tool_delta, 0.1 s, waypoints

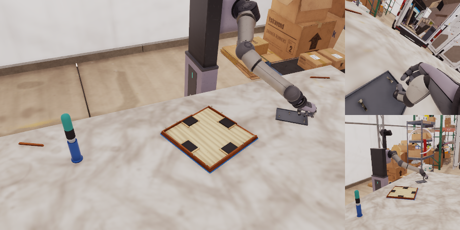R 635 889 1145, 12 96 24, 99 -9 -10, 5, tips 15 27 90, 15 52 92, 6 37 63, -8 34 56. Base. Camera 914, 0 61 79, 100 0 0

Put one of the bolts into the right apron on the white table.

R514499524501501496499t500500500i499500499m500500500r500500500 B500500500
